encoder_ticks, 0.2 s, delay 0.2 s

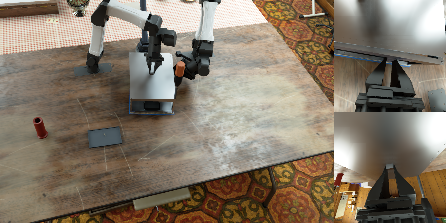R joints 59 10 89 73 119 69, 275 -39 900, 48 -16 -86, 23 97 -5, 17. L joints 19 -5 142 38 45 97, 226 84 826, -17 -69 -71, -97 24 0, 16. Camera 1401 -410 2071, -58 25 -78, 29 95 9
2715,2166,3063,2877,3407,2836,17,2264,1988,3667,2478,2564,3156,16

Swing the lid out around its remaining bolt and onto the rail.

2715,2166,3063,2877,3407,2836,7,2264,1988,3667,2478,2564,3156,6
